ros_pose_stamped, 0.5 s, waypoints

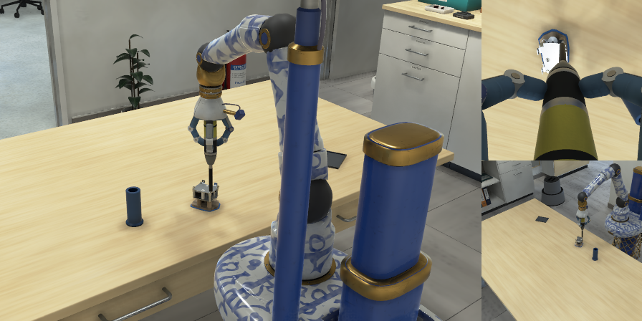R 493 -57 194, 0 0 -100, 12 99 0, 29, tips 0 -23 132, 23 12 132, -17 8 132. Base. Camera -744 821 884, 70 -56 -43, -61 -79 3
pose: {position: {x: 0.4932, y: -0.0567, z: 0.1936}, orientation: {x: 0.062, y: 0.998, z: 0.002, w: 0.002}}
gripper: {position: 0.0287}
thumb: {thumb_x: 0.0000, thumb_y: -0.0226, thumb_z: 0.1322}
index: {index_x: 0.0228, index_y: 0.0117, index_z: 0.1322}
middle: {middle_x: -0.0167, middle_y: 0.0084, middle_z: 0.1321}
base: {forward: 0.0000, left: 0.0000, turn_left: 0.000}

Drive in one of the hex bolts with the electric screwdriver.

pose: {position: {x: 0.4933, y: -0.0560, z: 0.1934}, orientation: {x: -0.090, y: 0.996, z: 0.005, w: 0.002}}
gripper: {position: 0.0140}
thumb: {thumb_x: 0.0000, thumb_y: -0.0078, thumb_z: 0.1228}
index: {index_x: 0.0030, index_y: -0.0004, index_z: 0.1180}
middle: {middle_x: 0.0030, middle_y: -0.0036, middle_z: 0.1143}
base: {forward: 0.0000, left: 0.0001, turn_left: 0.000}
